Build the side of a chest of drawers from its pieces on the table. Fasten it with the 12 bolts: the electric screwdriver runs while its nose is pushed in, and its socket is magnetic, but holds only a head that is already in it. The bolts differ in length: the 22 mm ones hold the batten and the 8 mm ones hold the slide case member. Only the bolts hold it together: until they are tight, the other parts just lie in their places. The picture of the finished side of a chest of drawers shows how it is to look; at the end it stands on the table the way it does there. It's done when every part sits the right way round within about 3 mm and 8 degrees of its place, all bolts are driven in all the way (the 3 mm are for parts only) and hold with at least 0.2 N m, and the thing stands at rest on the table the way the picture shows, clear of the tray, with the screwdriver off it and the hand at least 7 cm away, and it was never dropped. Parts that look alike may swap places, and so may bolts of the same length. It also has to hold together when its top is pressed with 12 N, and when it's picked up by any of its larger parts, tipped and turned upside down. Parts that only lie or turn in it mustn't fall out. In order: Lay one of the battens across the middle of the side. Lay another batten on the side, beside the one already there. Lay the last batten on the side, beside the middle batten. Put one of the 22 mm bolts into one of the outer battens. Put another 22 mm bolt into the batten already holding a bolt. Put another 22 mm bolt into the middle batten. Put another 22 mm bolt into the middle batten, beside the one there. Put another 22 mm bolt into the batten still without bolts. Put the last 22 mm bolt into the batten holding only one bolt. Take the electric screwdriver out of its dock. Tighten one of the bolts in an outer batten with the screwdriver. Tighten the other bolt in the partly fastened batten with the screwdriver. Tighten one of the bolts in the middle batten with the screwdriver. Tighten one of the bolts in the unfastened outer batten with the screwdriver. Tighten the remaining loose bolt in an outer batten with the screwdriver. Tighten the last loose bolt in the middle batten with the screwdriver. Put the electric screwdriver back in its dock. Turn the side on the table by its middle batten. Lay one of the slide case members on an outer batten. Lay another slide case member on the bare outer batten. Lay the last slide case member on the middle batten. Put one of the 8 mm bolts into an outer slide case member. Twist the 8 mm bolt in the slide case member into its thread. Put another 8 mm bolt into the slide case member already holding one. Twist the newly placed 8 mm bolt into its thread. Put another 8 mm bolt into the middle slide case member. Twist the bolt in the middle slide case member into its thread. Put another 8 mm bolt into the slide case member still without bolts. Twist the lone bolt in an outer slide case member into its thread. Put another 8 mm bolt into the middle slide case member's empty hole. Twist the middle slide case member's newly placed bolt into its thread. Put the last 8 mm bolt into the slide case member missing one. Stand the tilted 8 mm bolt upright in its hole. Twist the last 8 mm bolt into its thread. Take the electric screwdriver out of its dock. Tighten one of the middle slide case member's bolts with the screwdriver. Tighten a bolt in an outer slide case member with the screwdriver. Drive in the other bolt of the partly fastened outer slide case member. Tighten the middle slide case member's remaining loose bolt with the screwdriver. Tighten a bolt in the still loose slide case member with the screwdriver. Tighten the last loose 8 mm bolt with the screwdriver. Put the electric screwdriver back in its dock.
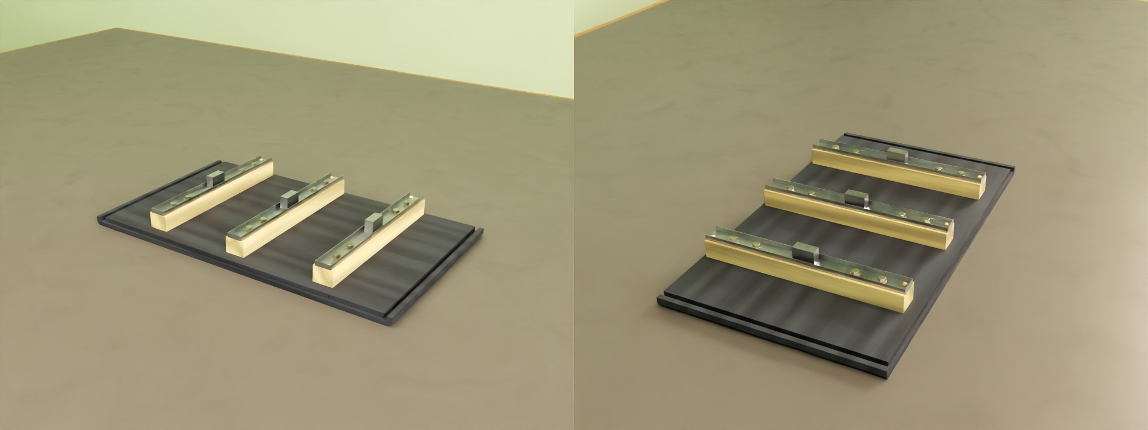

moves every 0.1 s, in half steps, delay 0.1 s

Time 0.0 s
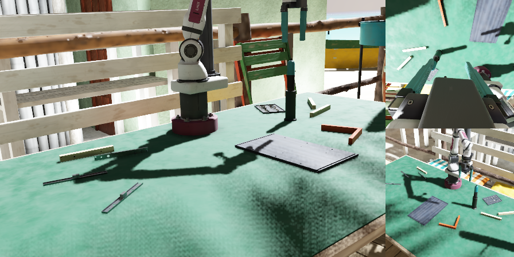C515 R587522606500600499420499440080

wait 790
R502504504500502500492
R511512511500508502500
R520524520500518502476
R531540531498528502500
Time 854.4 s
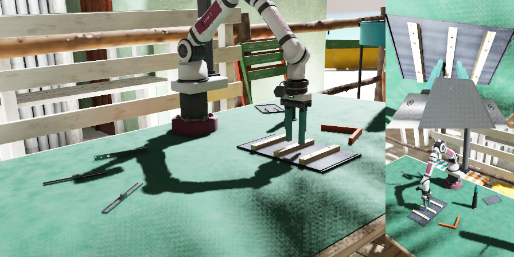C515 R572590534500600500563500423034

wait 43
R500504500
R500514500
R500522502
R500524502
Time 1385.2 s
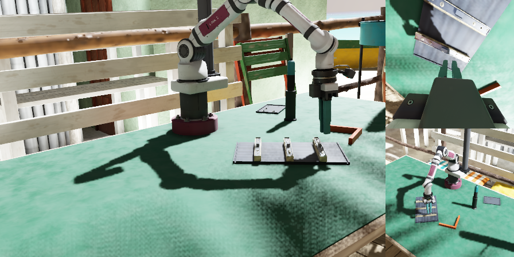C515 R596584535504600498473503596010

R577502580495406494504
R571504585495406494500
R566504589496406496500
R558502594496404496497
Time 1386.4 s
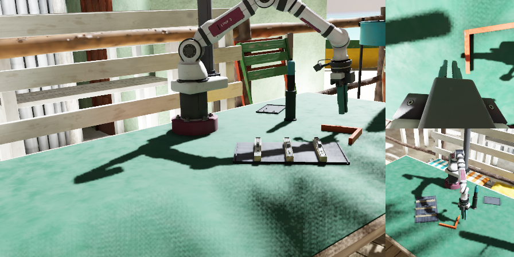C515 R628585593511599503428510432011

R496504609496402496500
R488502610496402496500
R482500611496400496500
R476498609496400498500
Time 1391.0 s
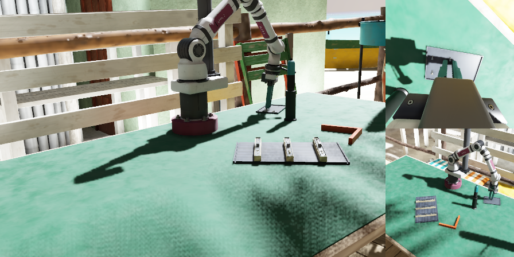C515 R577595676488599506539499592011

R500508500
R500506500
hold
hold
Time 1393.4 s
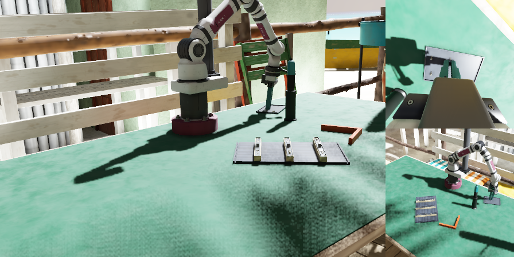C515 R577597676488599505537500593006

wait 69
R500498500
R500484500
R499470506
R490464523
R486466536498502500500
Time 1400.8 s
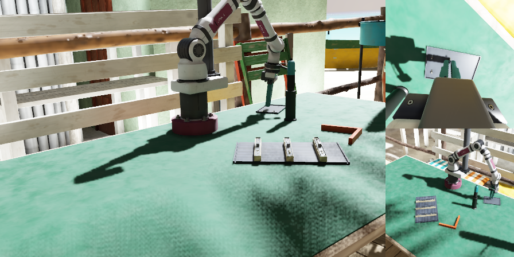C515 R577594676488599505537499593006

R499474526496508502500
R518484502496516504500
R539494470492526505500
R554498444490532503500
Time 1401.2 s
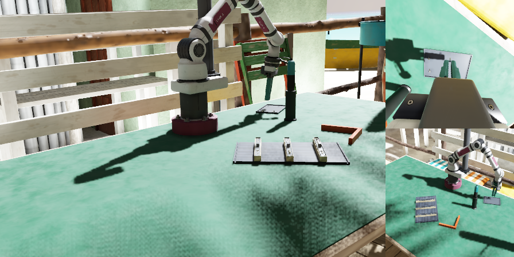C515 R578588680487599504545503589006

R563500427488534501500
R563500417486536501500
R563502413484538502500
R559502411484540502500
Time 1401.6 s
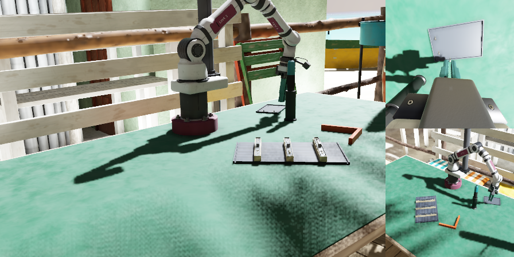C515 R591588664484599499567511574006

R554502406482540504500
R548498402482540504500
R542498401480542504500
R535498398478542504500
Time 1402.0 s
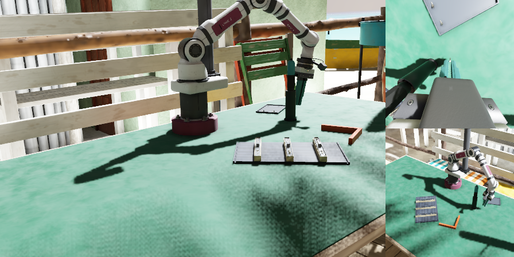C515 R602587644480598493585521549006

R527498393478542504500
R519498391478544504500
R508498390479544506500
R498498392477544509500
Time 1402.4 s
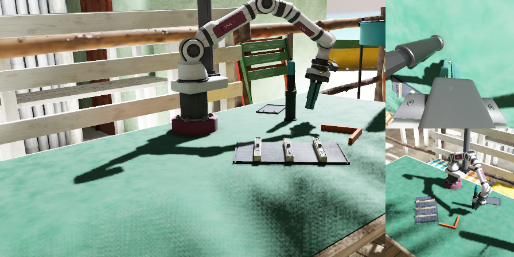C515 R607587625474596487594528520006

R490498392475546509500
R483496395473546511500
R473496394473548513500
R465496395473548513500
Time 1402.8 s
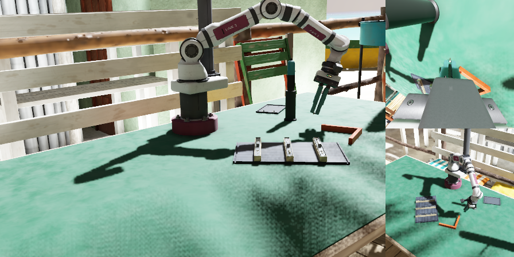C515 R604586599461590482591535478006

R455496400473548515500
R446496405472548517500
R438496412472550519500
R433496417470550519500
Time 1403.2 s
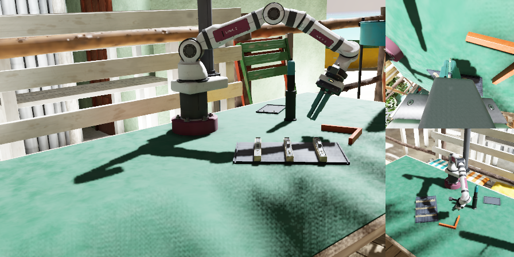C515 R594585579445582483572536441006

R425496424470548521500
R418494430471548525500
R415494439473548527500
R412494445473548529500
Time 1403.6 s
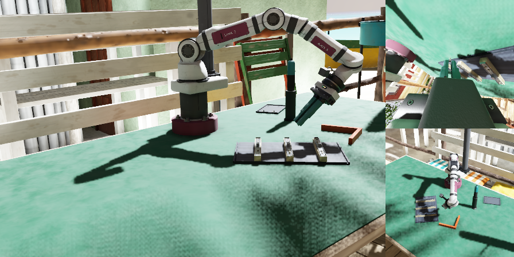C515 R578584563428569491539529413006

R407496454471546531500
R403498460473546533500
R402496466475542533500
R411498473477538533500
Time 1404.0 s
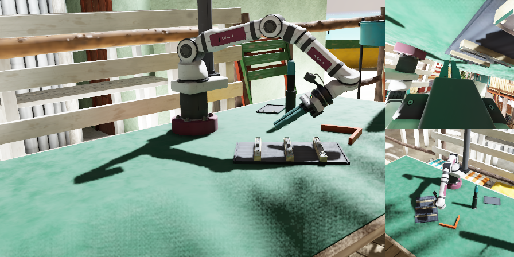C515 R561583555416554504506517402006

R434508481481528526500
R459518488488516517500
R479524494495506509500
R492522497498502504500
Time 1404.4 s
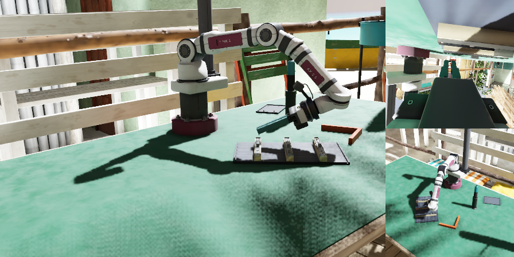C515 R547585550410539517483502402006

R498514500
hold
hold
hold
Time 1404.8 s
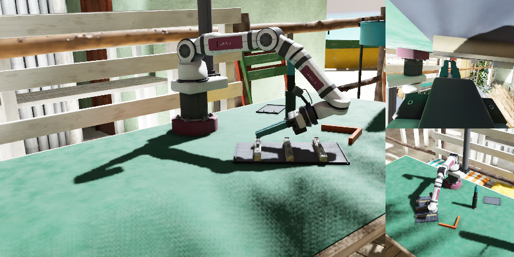C515 R546588550409538517482501402006

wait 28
R502502498
R502506498
R500506498
R500506498
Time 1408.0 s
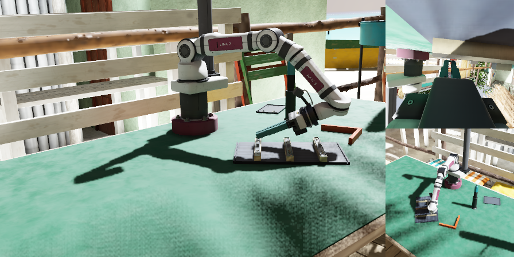C515 R546589550409538517482501402006

hold
hold
hold
hold
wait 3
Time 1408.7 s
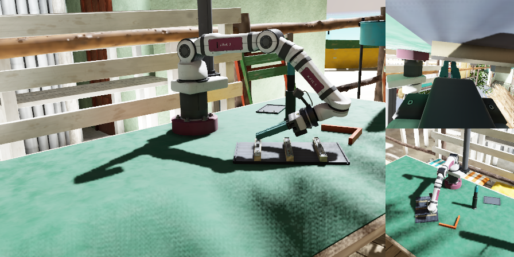C515 R546589550409538517482502402006

hold
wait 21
R502502500
R502504502
R500504502
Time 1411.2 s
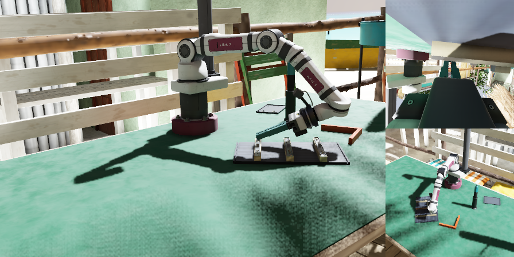C515 R546589550409538517482501402006

R500502500
hold
hold
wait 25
R500502500500500498514
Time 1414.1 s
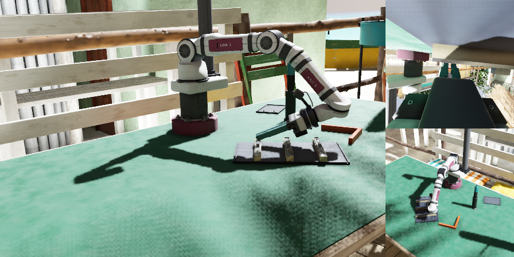C515 R546590550409538517482502402006

R500502500500500498504
hold
hold
hold
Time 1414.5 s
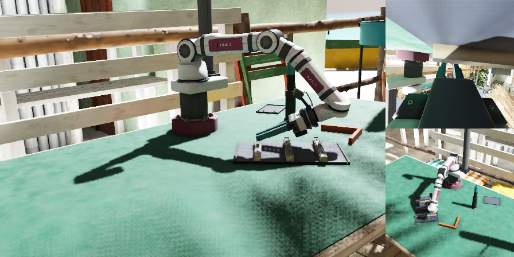C515 R546590550409538517482501402010

hold
hold
hold
hold
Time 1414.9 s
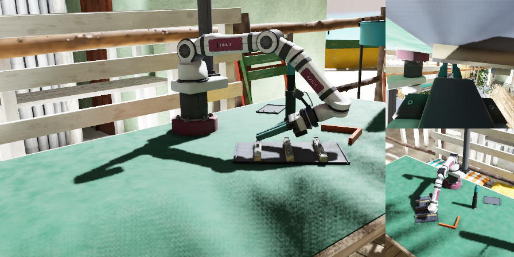C515 R546590550409539517482502402010

hold
hold
hold
hold
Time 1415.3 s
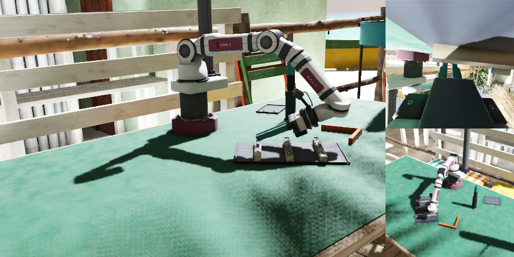C515 R546590550409539517482502402010

hold
hold
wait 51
R500498500
R502494500
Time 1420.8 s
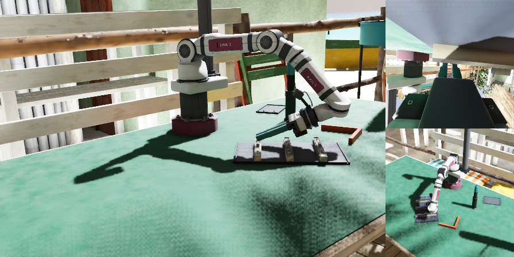C515 R546590550409539517482502402010

R502490500502498500500
R502486500508494497500
R500486500519488490500
R500492500536478480500
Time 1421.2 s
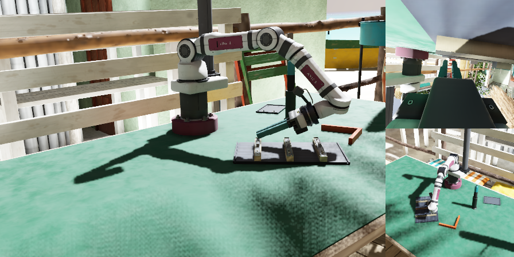C515 R547588550410540516485506401010

R500496500553466472500
R500498500563456465500
R502500500566450461500
R502502500566448455500
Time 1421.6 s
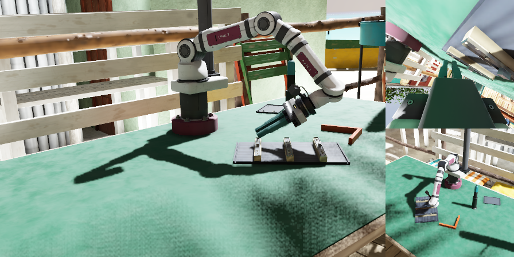C515 R546587550415551512511540409010

R502502500563446451500
R504500498557444446500
R504500498550444442500
R504500500540444439500
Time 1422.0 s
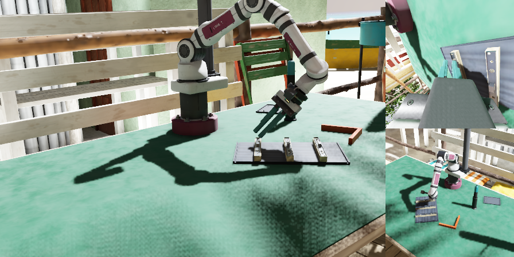C515 R546587550433574510560561449010

R502498500531444436500
R502498498521442437500
R502500496510440441500
R502500496498444448500
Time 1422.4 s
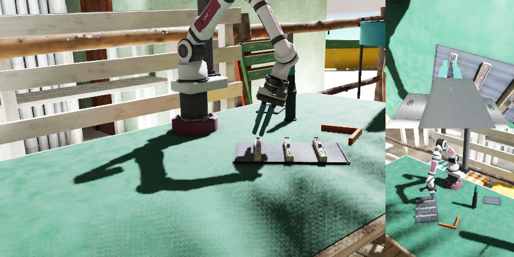C515 R547588550473596509596527502010

R502502498491452457500
R500506500493468471500
R500510500494482485500
R500506498497492494500
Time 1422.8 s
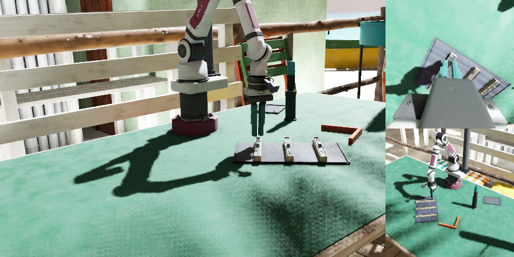C515 R547589550499600501595501530010

R500502500
hold
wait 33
R500500500500500500490
hold
